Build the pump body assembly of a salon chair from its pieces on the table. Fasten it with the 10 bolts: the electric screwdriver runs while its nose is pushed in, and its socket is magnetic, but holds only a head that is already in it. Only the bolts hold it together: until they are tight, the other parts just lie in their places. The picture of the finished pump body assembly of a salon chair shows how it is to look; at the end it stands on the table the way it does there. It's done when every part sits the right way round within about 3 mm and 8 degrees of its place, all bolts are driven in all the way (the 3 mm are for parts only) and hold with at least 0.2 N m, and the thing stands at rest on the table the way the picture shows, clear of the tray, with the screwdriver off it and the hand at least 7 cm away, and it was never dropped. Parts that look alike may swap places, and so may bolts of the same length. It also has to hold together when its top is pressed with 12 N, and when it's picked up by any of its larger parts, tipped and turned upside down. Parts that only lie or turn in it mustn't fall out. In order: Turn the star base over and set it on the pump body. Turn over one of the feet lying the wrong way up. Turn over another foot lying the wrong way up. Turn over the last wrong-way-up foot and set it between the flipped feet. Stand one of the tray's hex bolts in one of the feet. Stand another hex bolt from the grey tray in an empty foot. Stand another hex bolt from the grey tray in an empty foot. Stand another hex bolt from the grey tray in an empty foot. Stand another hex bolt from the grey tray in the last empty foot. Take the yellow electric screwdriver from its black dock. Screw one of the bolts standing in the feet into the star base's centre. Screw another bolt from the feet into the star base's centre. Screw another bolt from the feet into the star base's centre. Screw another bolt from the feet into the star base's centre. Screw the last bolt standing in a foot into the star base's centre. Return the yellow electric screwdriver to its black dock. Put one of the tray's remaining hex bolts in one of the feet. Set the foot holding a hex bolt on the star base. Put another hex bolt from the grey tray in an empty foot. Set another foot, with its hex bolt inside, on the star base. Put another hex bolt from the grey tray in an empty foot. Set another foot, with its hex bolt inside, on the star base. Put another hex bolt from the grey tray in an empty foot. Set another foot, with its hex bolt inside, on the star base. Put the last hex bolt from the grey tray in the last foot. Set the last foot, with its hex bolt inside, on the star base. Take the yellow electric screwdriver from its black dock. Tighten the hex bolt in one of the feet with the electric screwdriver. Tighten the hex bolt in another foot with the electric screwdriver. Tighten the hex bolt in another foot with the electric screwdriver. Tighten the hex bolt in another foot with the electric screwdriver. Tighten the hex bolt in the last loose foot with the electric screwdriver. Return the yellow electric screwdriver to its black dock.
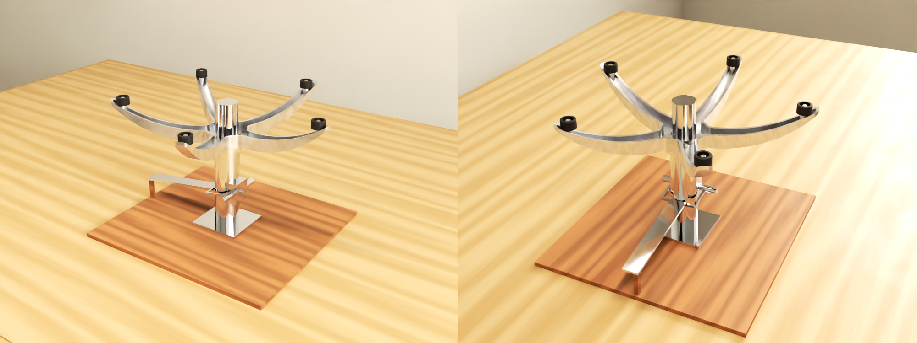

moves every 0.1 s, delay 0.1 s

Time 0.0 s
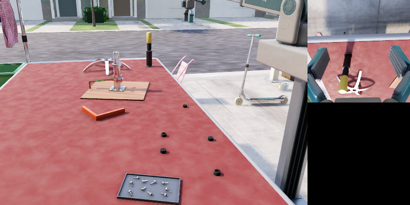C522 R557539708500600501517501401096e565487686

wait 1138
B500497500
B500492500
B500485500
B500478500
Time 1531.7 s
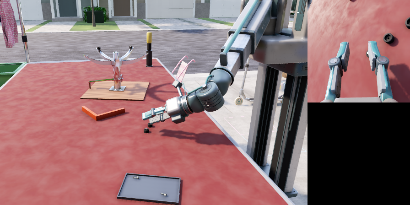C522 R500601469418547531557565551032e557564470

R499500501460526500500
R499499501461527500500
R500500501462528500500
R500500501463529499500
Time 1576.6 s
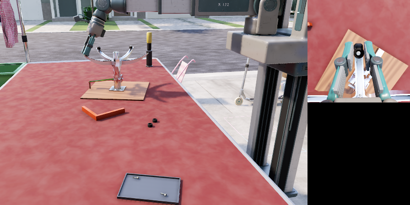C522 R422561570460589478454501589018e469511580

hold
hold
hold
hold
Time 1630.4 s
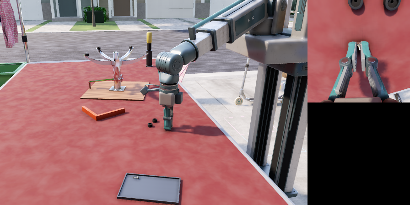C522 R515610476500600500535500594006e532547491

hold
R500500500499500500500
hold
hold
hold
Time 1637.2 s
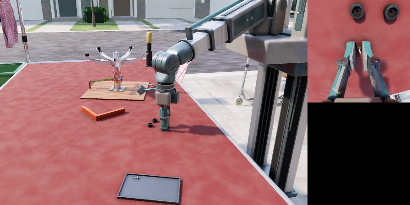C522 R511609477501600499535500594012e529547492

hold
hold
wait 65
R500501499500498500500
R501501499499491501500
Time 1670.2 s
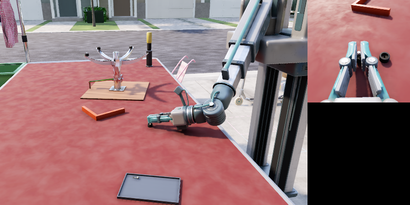C522 R502607480408524530533510594006e564581480

R499502501
hold
R500503501
R499504501
hold
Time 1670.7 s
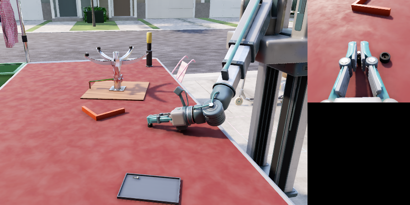C522 R502607480408523530533511594006e564581480

R500500500
hold
hold
hold
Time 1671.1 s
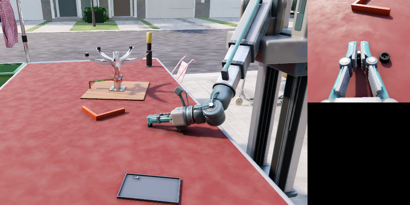C522 R502607480408524530533510594006e564581480

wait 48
R500501501
R500502501
hold
R500503501
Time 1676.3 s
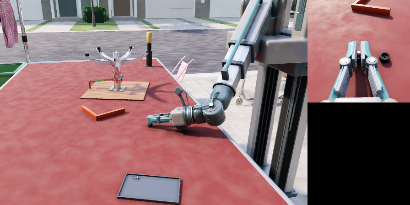C522 R502607480408524530533511594006e564581480

R500504501
hold
R500500500500500500500
hold
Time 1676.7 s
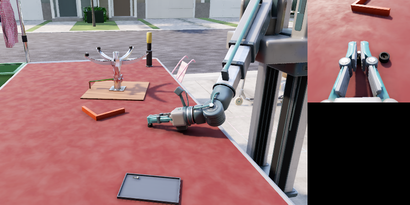C522 R502608481407523530533511594006e564581481

hold
hold
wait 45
R500500500500500499500
hold
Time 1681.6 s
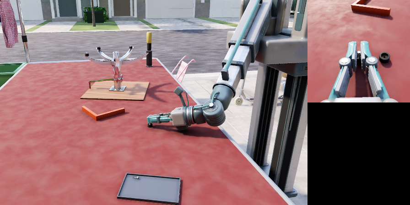C522 R502608480407523530533511594006e564581481

R499499500
R500499500
hold
R501499501
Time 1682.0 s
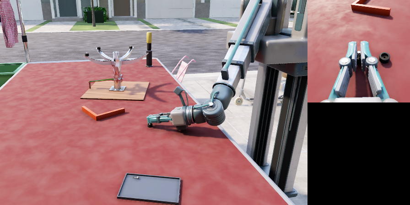C522 R501607480408524530533510594006e564581481

hold
hold
R500500500
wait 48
R500500499
hold
hold
hold
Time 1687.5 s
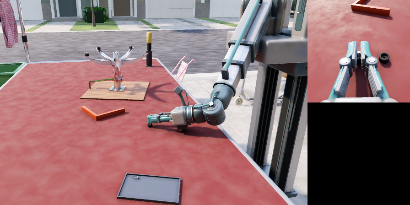C522 R502607480408524530533510594006e564580481

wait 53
R499501501
hold
R499502501
R500502500
R500502500
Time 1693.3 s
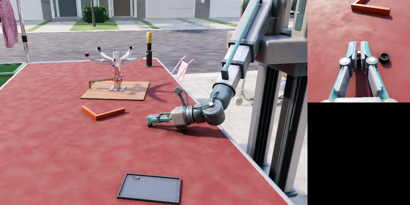C522 R501607481408524530533510594006e564581481

R500503499
hold
hold
hold
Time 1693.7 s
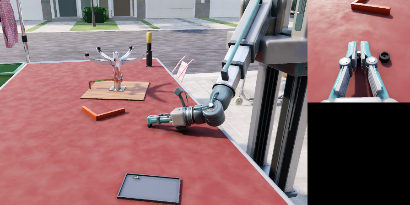C522 R501608480408524530533510594006e564581481

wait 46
R500500500500500500514
hold
hold
hold
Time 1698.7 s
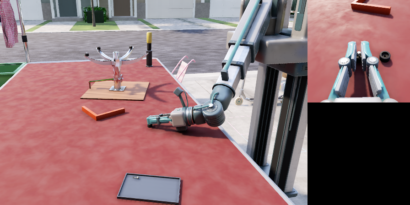C522 R501608480408524530533510594013e564581481

hold
R500499500
R501497500
R503493499
R506489498
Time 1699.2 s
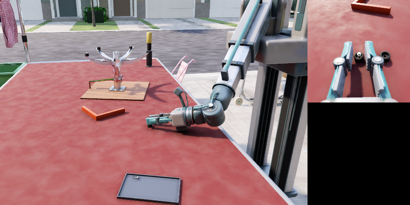C522 R502608480408524530533510594020e564581481

R506489498
R505492499
hold
hold
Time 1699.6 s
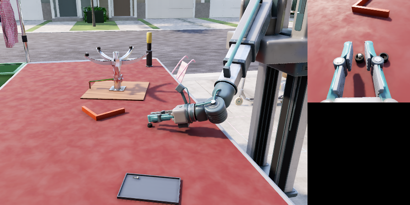C522 R503605480408524530533510594020e565578480

R500500500
hold
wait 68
R500496500498502499500
R500490500496505496500
